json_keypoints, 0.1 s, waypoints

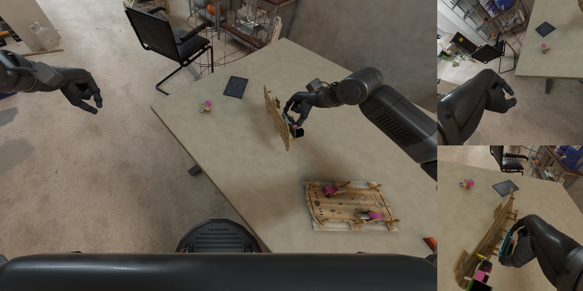R 490 -251 120, -18 25 -95, 98 15 -14, 43, tips 15 7 124, 14 85 125, 6 45 63, -10 42 56, -22 41 51. L 416 326 257, 0 0 -100, -98 18 0, 0, tips 15 -36 124, 16 -58 125, 6 -43 74, -10 -40 66, -21 -39 59. Base. Head 0 55. Camera 91 0 586, 53 0 -85, 0 -100 0
{"right": {"points": [511.1, -281.4, 233.9, 459.4, -255.7, 124.2, 520.7, -246.1, 115.4], "thumb": [15.0, 7.5, 124.3], "index": [13.6, 85.2, 125.1], "middle": [6.5, 45.2, 62.6], "ring": [-10.0, 42.5, 56.1], "little": [-21.6, 41.4, 50.9]}, "left": {"points": [415.3, 324.9, 376.7, 405.7, 327.3, 256.7, 425.4, 323.7, 256.7], "thumb": [14.6, -36.3, 124.3], "index": [15.8, -57.6, 125.5], "middle": [6.4, -43.5, 74.1], "ring": [-9.9, -40.0, 65.8], "little": [-21.3, -39.0, 59.4]}, "base": [0.0, 0.0, 0.000], "head": [0.001, 0.959]}

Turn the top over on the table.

{"right": {"points": [500.0, -258.4, 238.4, 461.3, -251.5, 122.5, 509.7, -250.8, 116.6], "thumb": [15.9, 38.5, 119.3], "index": [17.8, 51.0, 118.2], "middle": [6.5, 44.9, 63.3], "ring": [-10.5, 41.1, 56.8], "little": [-21.1, 41.2, 51.0]}, "left": {"points": [415.3, 325.5, 376.5, 405.8, 328.0, 256.5, 425.4, 324.3, 256.5], "thumb": [14.8, -36.0, 124.0], "index": [16.1, -57.7, 125.0], "middle": [6.3, -43.4, 74.5], "ring": [-10.0, -40.1, 66.3], "little": [-20.7, -39.0, 59.5]}, "head": [-0.008, 0.958]}
